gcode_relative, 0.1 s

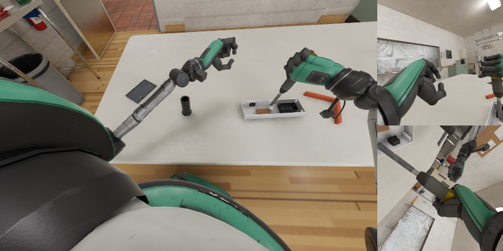R 631 -101 216, 94 35 -6, -35 93 -6, 0, tips 35 63 103, 20 36 70, 6 35 70, -9 31 65, -22 30 62. L 585 83 206, 56 -70 -45, -67 -5 -74, 4, tips 18 -33 106, 19 -61 108, 6 -43 74, -9 -40 66, -21 -39 60. Base. Head 26 54. Camera 125 31 500, 41 25 -88, 43 -90 -6

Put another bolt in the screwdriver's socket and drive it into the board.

T1 G91 G1 X0.0 Y-0.1 Z-1.6
T2 G91 G1 X3.6 Y-0.6 Z3.2 A2.6 B-3.0 C0.3 S3.7
